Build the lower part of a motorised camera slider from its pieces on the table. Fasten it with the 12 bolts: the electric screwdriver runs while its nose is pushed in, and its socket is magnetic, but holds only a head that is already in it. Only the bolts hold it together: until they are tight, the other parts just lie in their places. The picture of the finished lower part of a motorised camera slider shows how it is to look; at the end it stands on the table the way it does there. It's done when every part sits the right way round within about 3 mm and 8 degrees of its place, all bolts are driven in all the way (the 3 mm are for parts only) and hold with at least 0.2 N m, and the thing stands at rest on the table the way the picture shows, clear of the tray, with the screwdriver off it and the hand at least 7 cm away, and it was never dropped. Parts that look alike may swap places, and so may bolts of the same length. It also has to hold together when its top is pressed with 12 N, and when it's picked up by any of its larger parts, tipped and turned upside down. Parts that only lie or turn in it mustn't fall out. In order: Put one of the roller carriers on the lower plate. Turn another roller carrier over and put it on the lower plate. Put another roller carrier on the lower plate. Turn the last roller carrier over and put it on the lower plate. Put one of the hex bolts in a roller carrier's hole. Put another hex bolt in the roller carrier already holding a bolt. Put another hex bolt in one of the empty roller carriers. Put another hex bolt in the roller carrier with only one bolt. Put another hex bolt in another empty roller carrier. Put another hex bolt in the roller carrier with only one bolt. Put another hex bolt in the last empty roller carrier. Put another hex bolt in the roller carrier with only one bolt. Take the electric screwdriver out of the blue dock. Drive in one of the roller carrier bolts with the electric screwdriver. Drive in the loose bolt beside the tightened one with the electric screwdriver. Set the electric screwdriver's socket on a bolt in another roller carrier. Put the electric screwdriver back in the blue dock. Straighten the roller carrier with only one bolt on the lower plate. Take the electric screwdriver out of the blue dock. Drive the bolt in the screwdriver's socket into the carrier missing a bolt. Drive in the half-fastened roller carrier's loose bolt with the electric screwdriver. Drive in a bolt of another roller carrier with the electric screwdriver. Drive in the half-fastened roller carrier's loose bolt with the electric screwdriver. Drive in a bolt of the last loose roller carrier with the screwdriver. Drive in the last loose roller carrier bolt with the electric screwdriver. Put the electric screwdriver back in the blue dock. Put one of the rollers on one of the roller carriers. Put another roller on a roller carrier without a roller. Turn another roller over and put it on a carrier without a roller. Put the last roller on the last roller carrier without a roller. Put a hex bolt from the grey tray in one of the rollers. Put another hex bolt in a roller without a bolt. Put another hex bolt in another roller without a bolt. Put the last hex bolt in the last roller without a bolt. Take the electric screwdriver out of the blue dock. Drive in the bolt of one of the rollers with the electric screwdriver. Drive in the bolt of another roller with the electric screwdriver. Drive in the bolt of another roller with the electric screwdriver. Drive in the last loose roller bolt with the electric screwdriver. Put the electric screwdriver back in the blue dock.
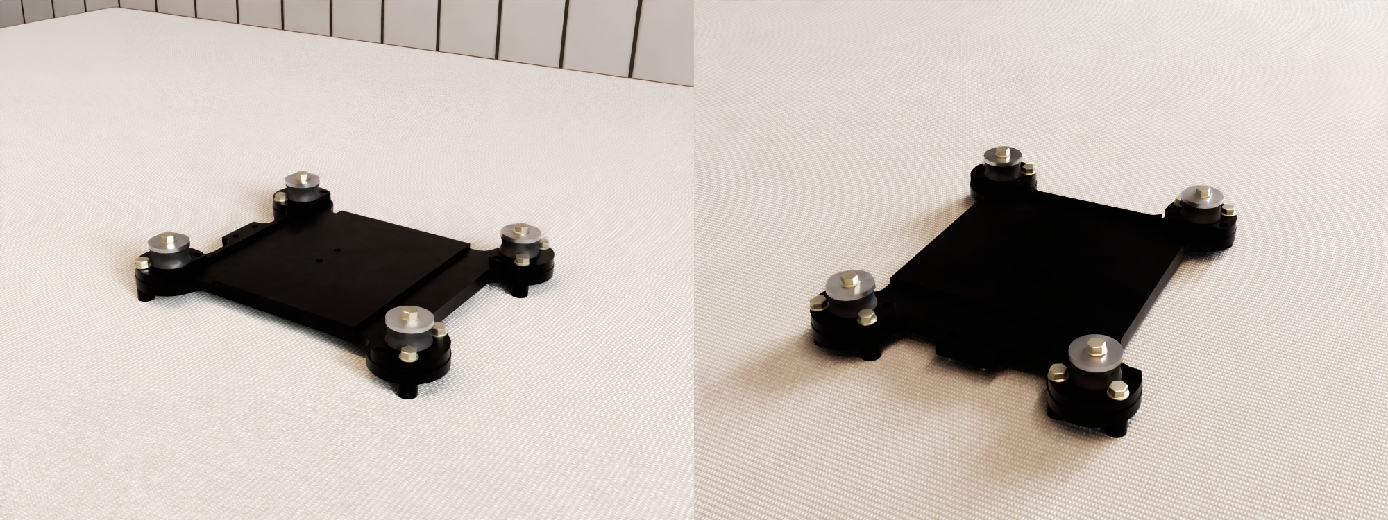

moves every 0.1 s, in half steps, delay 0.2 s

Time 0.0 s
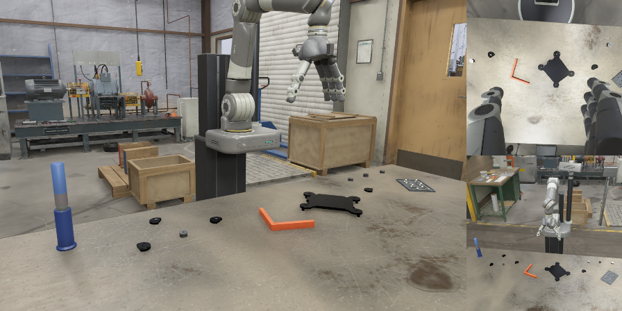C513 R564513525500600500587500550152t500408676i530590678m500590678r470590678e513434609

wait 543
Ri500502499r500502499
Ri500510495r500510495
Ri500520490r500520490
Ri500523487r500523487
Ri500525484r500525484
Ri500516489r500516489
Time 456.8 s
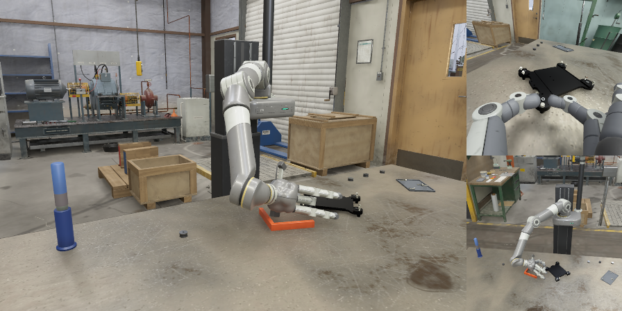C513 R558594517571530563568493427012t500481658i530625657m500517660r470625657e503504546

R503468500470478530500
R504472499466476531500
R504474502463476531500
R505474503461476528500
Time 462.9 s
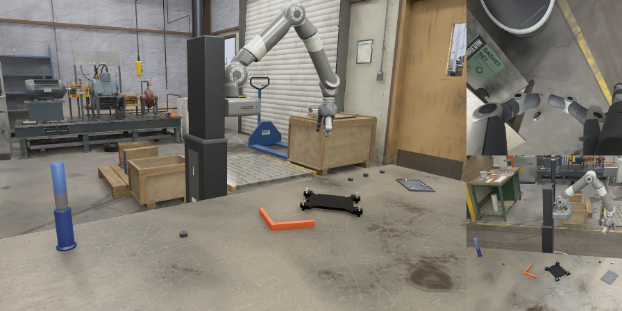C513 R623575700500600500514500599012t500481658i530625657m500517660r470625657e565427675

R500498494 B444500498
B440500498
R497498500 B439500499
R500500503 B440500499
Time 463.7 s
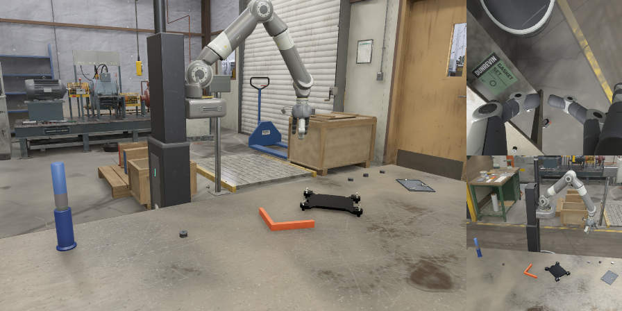C513 R581574674500600500515500599012t500481658i530625657m500517660r470625657e523427651

B487500500
hold
hold
R500500503
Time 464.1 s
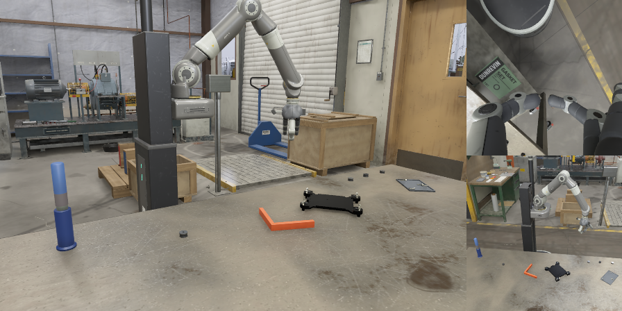C513 R573574669500600500515500599012t500481658i530625657m500517660r470625657e516427647

hold
hold
hold
hold
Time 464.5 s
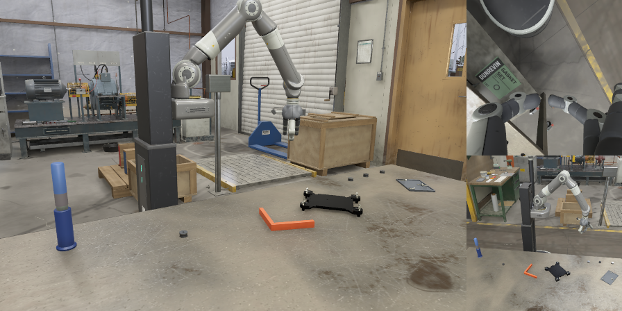C513 R573574670500600500515500599012t500481658i530625657m500517660r470625657e516427647

R500500497
hold
R500500500
B500500498
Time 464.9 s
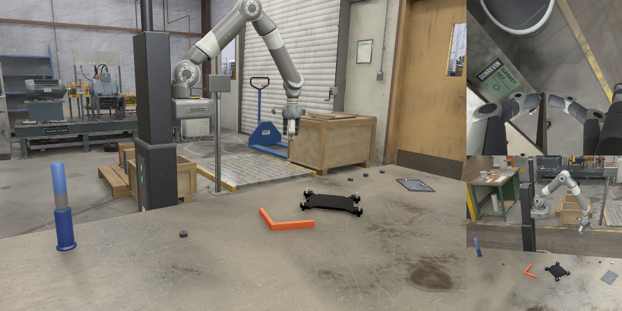C513 R573574670500600500515500599012t500481658i530625657m500517660r470625657e517427647

R502500496 B501500494
R504500486500502500500 B502500487
R508500478500506500500 B503500480
R506500474500506500500 B503500474
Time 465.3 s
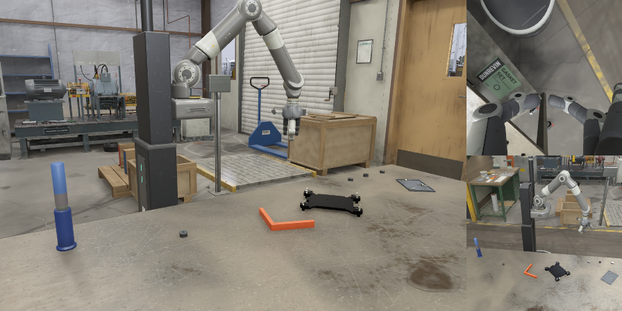C513 R573574669500600500515500599012t500481658i530625657m500517660r470625657e517427647

R505500472500506500500 B504500468
R505500472500506500500 B505500461
R505500472500506500500 B506500455
R502500472500506500500 B507500450
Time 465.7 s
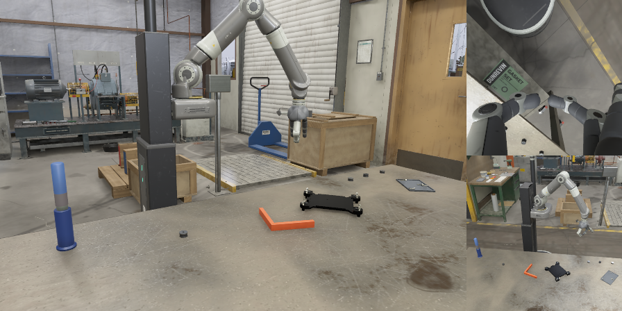C513 R579574650500600499529501596012t500481658i530625657m500517660r470625657e520427636

R501500476 B507500445
R499500477500504500500 B508500440
R499500477500506500500 B509499435
R499500480 B509499431
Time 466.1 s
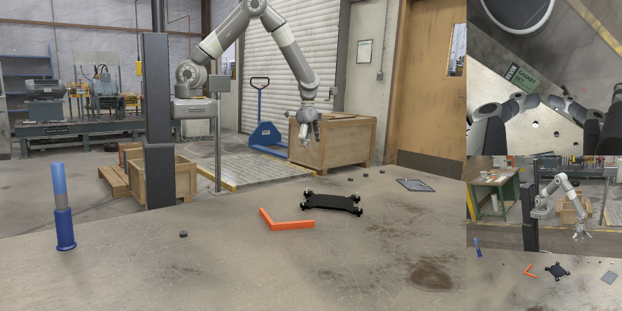C513 R583574627500600499545501589012t500481658i530625657m500517660r470625657e522427624

R497500481500504500500 B509499428
R496498483 B510499426
R496500485500502500500 B510499423
R497500490500502500500 B511499421
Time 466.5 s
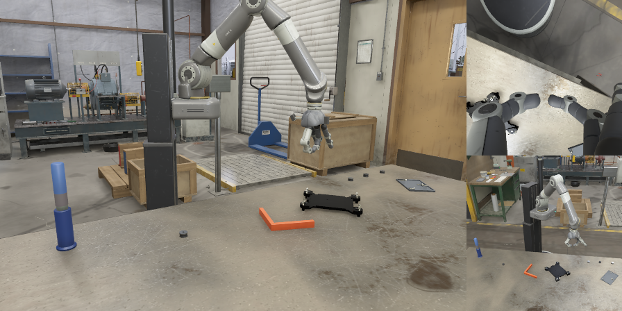C513 R580574588499600500568501573012t500481658i530625657m500517660r470625657e521427601

R495500491500502500500 B511499419
R496500493 B511499418
R496500495500502500500 B511499418
R497498497 B511499418
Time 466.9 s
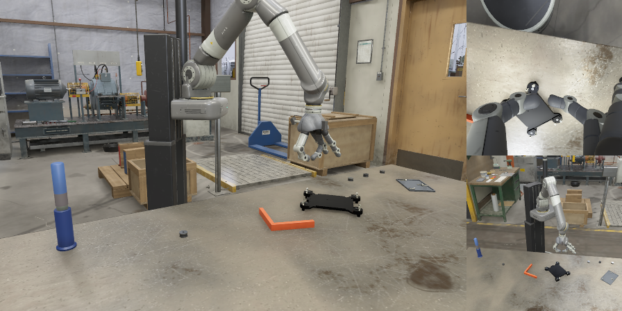C513 R569575553499600500585501553012t500481658i530625657m500517660r470625657e515427582

B510499419
R500500500 B510499420
R503500503 B510499422
R505500503500498500500 B510499424
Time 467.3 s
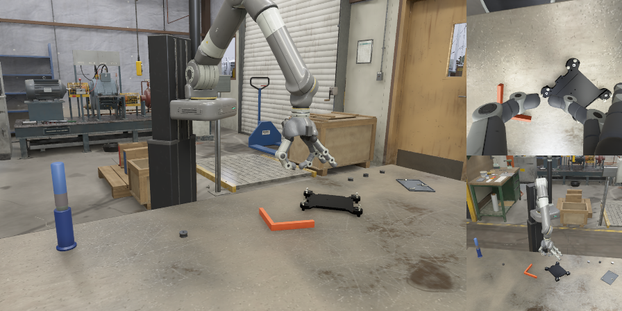C513 R549574524499600500596501529012t500481658i530625657m500517660r470625657e505427565

R507500505 B510499427
R508500506499498498500 B510499430
R512500508499496498500 B509499434
R514498507500496500500 B508499439
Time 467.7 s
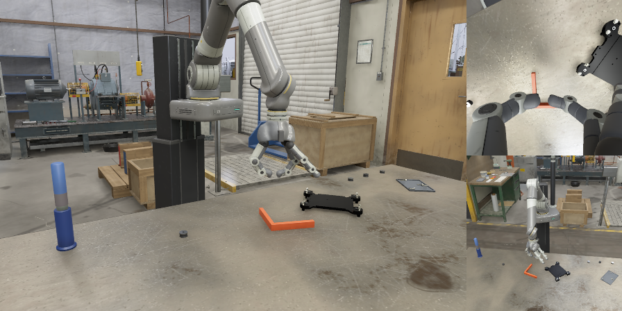C513 R529574505499600501600501509012t500481658i530625657m500517660r470625657e496428556

R515500508 B507499443
R518500509500496500500 B507499447
R519500507 B506499453
R521500506500496500500 B505499459
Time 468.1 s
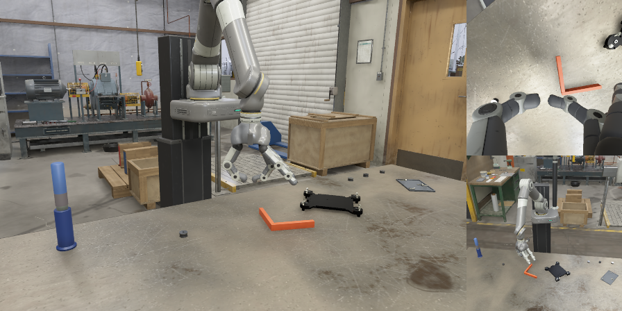C513 R510574492500600500600500492012t500481658i530625657m500517660r470625657e485427547

R523500509500494500500 B504499465
R525498508500494500500 B504499471
R525500508500496500500 B503499478
R526500506500494500500 B502499484
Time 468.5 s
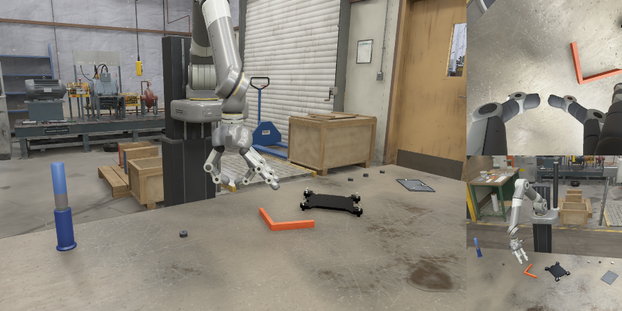C513 R498575486500600500599500483012t500481658i530625657m500517660r470625657e478427543

R528500508500494500500 B501499491
R526500509500494500500
R525500508500494500500
R518498506
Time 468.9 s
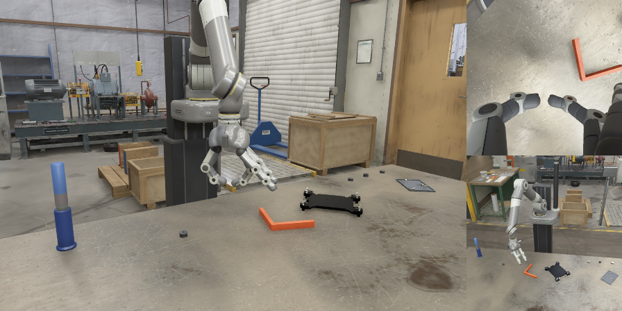C513 R498574485500600500598500482012t500481658i530625657m500517660r470625657e478427542

R510500502
R503500500
R500500500
hold
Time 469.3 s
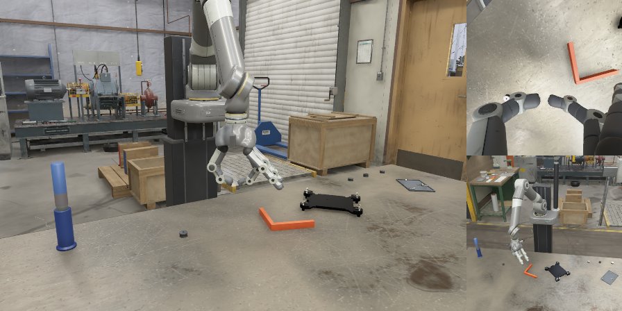C513 R502574486500600500599500484012t500481658i530625657m500517660r470625657e479427542

hold
hold
hold
B500500500
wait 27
Rt500498500m500502500
R489496496500502500500t500489501m500511500
R475492492500506500500t500484500m500516500
R452484486500512500500
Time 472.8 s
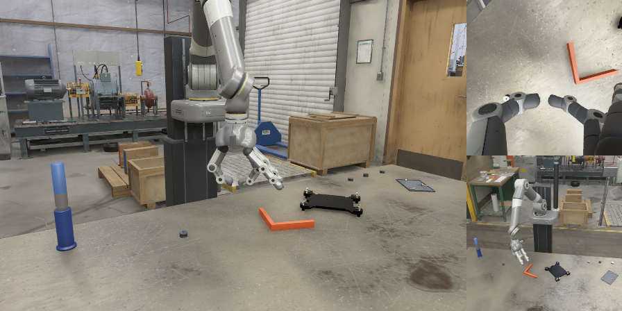C513 R501574485500600500599500484017t500479658i530625657m500519660r470625657e479427542

R431476480500516500500
R418474475500518500500
R413474474500520500500
R411474473500520500500
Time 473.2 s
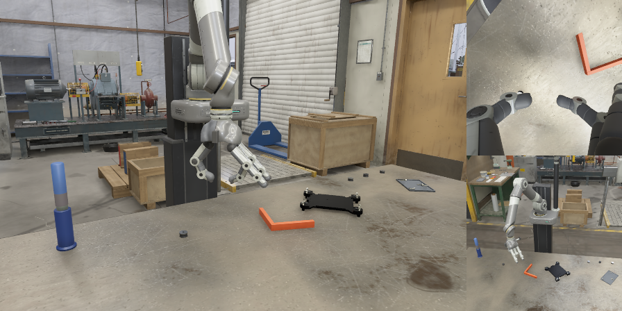C513 R487570481500600500596500473043t500466657i530625657m500532660r470625657e472425544

R410472474500520500500
R410470474500520500500
R410472474500520500500
R409472472500520500500
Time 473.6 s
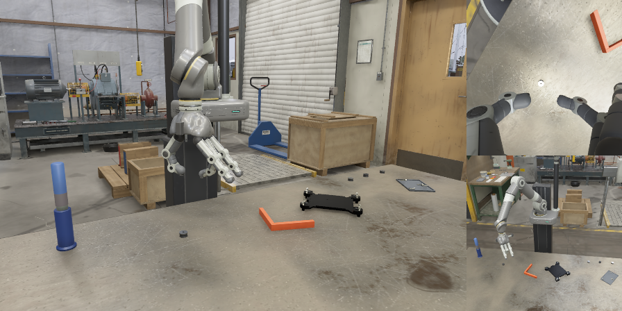C513 R467563475500600500591500458045t500465658i530625657m500533660r470625657e463424545

R410472474500520500500
R411472473501520502500
R411472473501520502500
R411472473500520500500
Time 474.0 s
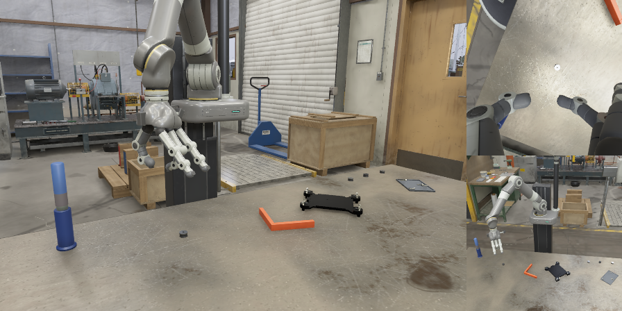C513 R446557469500600500583500444045t500465658i530625657m500533660r470625657e456425545

R410474474500520500500
R410474474498520501500
R411474475498520501500
R410472474500520500500
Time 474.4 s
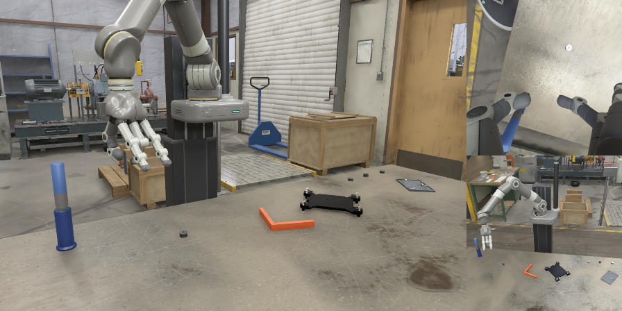C513 R429552464500600501575500433045t500465658i530625657m500533660r470625657e451427544

R410472471500520500500
R412474470500520500500
R411474473498520501500
R420474476498518501500
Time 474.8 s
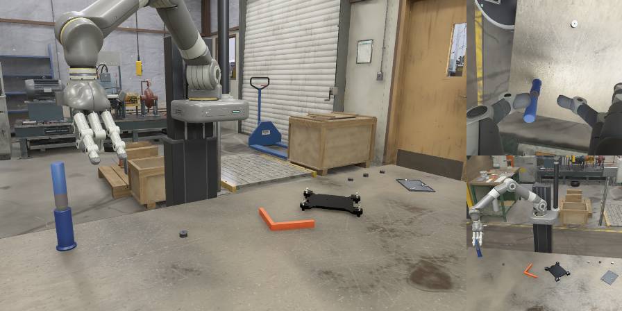C513 R406545458501600501562500421045t500465658i530625657m500533660r470625657e441435540

R428476480500516500500
R449484486500512500500
R471492490498506501500
R488496495
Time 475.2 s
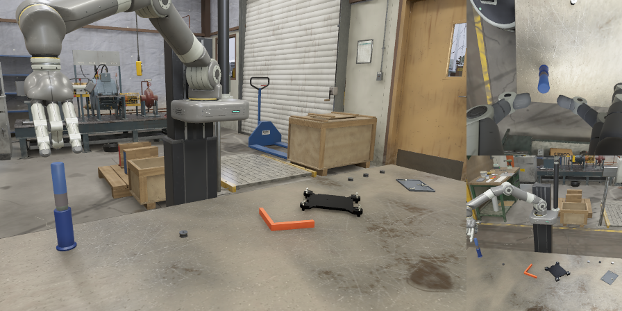C513 R391540453501600501552500415045t500465658i530625657m500533660r470625657e436441537

hold
hold
hold
hold
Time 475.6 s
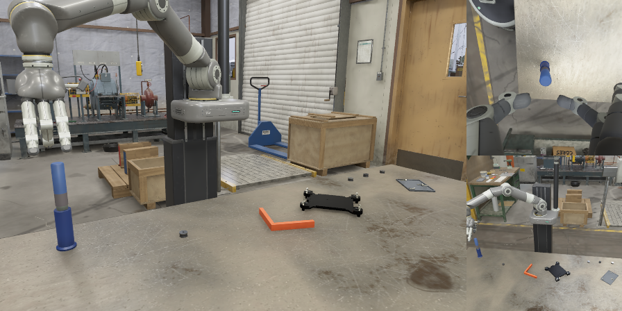C513 R389539452500600500551500414045t500465658i530625657m500533660r470625657e434443536

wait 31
R504508502
R511520504
R517534504
R518546503
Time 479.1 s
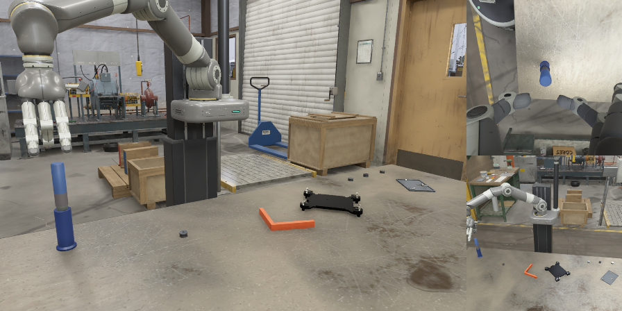C513 R389541453500600500551500414045t500465658i530625657m500533660r470625657e435443536

R513554502
R506560500
R502562499
R500562500498500501500
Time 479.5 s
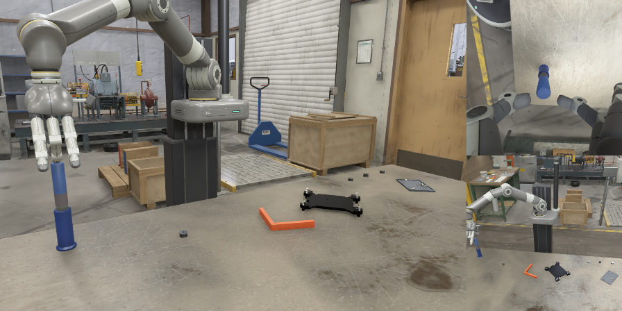C513 R392550453500600500551500414045t500465658i530625657m500533660r470625657e435445535

R500562500
R500560500
R500556500
R501548502
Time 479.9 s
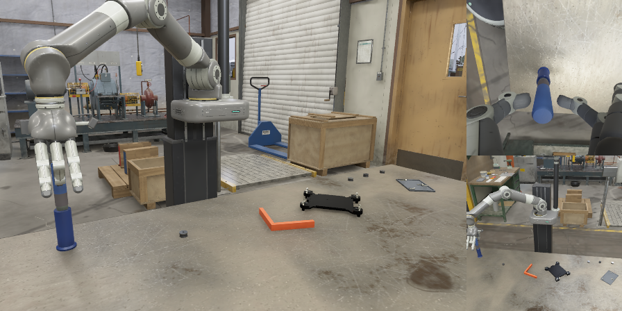C513 R393564453500600500551500414045t500465658i530625657m500533660r470625657e434451532

R500534500
R500522500
R500510500
hold
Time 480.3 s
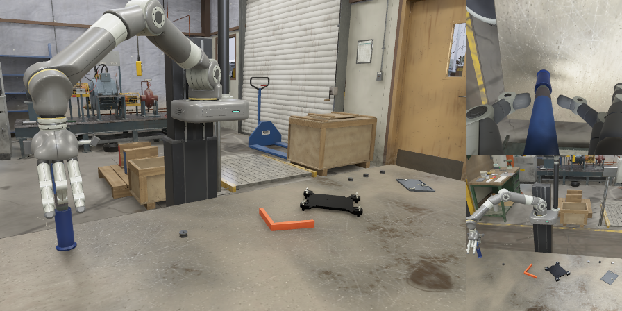C513 R393575453500600500551500414045t500465658i530625657m500533660r470625657e432457529

hold
hold
hold
hold
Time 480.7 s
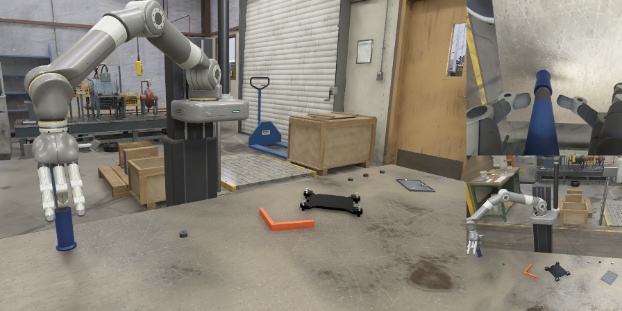C513 R393576453500600500551500414045t500465658i530625657m500533660r470625657e432457529

hold
R500500500
R500502500
R501504502
R501504502
R501504502
R500504500
R498504501
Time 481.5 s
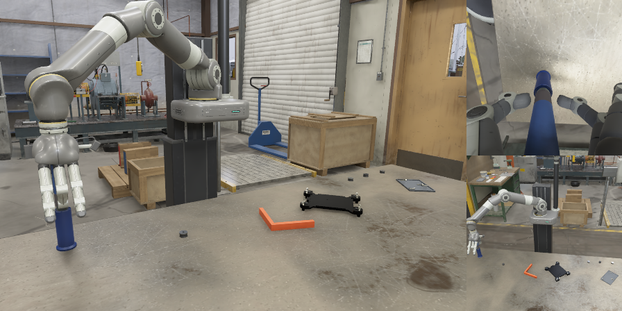C513 R393577453500600500551500414045t500465658i530625657m500533660r470625657e432457529

R498506501
hold
R500500500
hold
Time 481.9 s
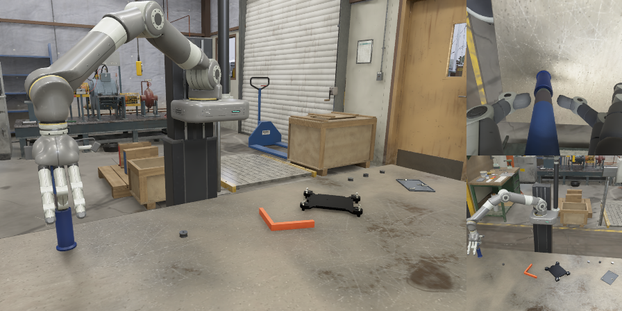C513 R393577453500600499551500414045t500465658i530625657m500533660r470625657e432457529

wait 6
Rt500501500m500496500
R501500502t500503500m500495500
Rm500495500
Rt500506500m500495500
Rt500506500m500495500
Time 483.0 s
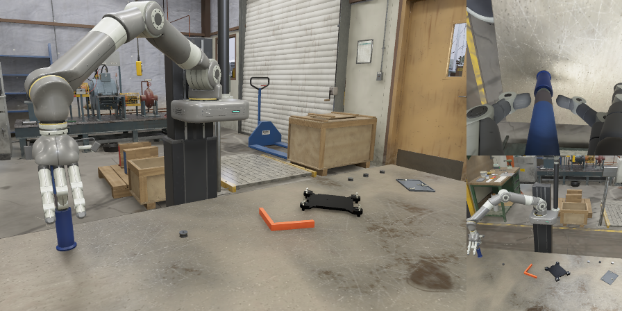C513 R393577454500600500551500414040t500466658i530625657m500529660r470625657e432457529

Rm500495500
Rt500504500m500495500
Rt500503500m500495500
Rt500498500m500499500
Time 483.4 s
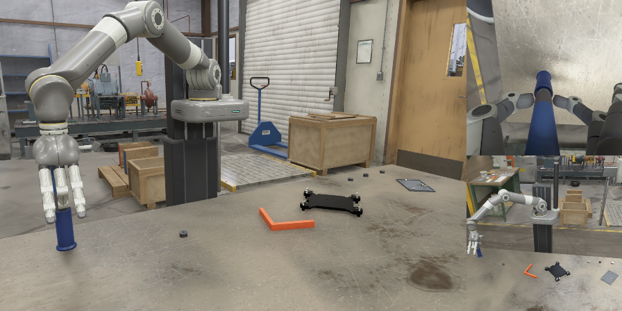C513 R393577454500600500551500414030t500471658i530625657m500524660r470625657e432457529

Rt500503498i500497503m500491496r500498502
Rt500509495i500493506m500482490r500494505
Rt500515492i500493506m500475485r500493506
Rt500514493i500492506m500477486r500492506
R498500501t500516493i500492506m500475486r500492506
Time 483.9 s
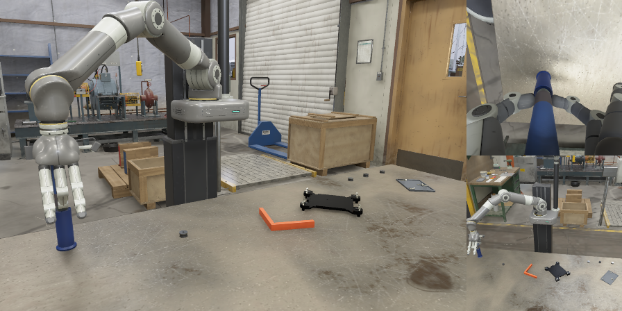C513 R393577453500600500551500414024t500473657i530621660m500520660r470621660e432457529

Ri500492506r500492506
Ri500492505r500492505
Ri500492505r500492505
Ri500492505r500492505
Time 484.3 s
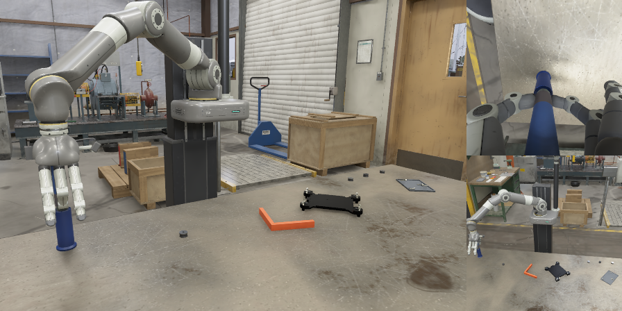C513 R393577454500600500551500414023t500474657i530612667m500520660r470612667e432457529

Ri500492505r500492505
Ri500493504r500492505
Rr500494503
hold
